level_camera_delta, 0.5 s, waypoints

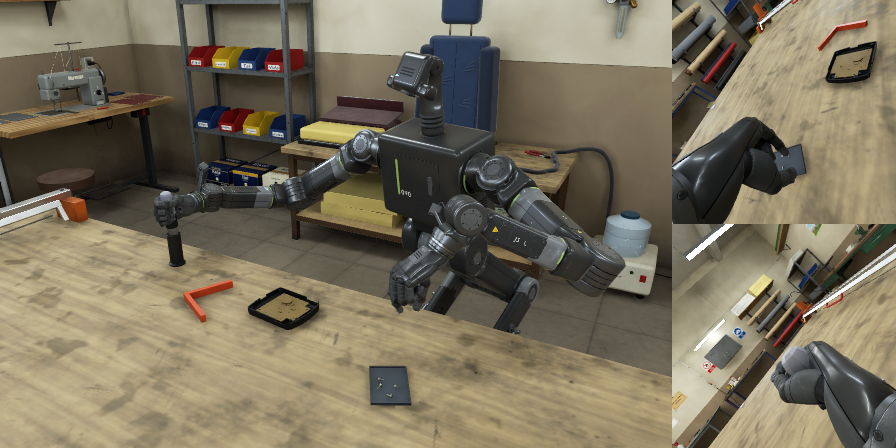R -474 547 1401, 11 -4 -99, -99 -10 -11, 0, tips 35 64 103, 20 39 71, 6 38 72, -9 33 69, -21 31 67. L 139 598 987, 0 100 0, 97 0 24, 10, tips 15 -29 125, 15 -65 125, 7 -44 74, -10 -40 66, -21 -39 60. Base. Camera 734, -1 39 92, 100 2 0

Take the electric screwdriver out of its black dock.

R501443497500501499500t499509494i500506482m500504481r500509479l501510477 L502500500501500501500t500500500i500500501m500501500r500500500l499499499 B500500500
